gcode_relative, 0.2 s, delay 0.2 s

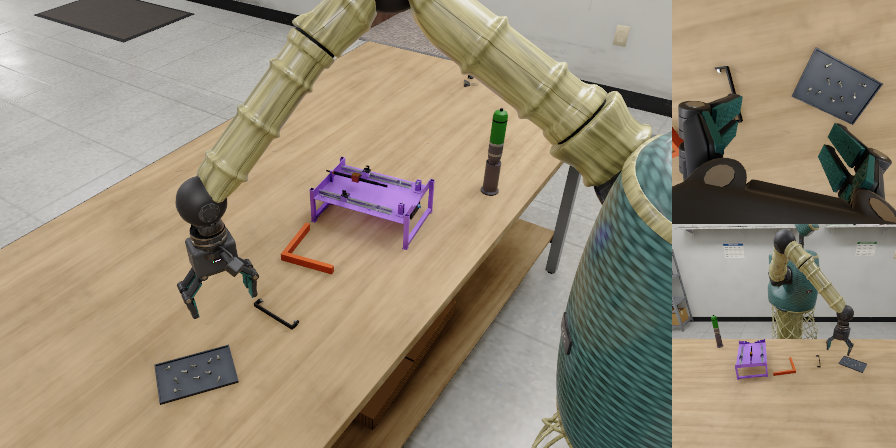R 788 -168 114, -1 -1 -100, 81 58 -1, 104. Base. Camera 414 646 946, 14 -78 -61, -99 -15 -3

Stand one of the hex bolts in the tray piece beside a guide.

G91 G1 X12.7 Y26.7 Z-8.6 A-0.1 B-0.3 C-2.8 S108.2
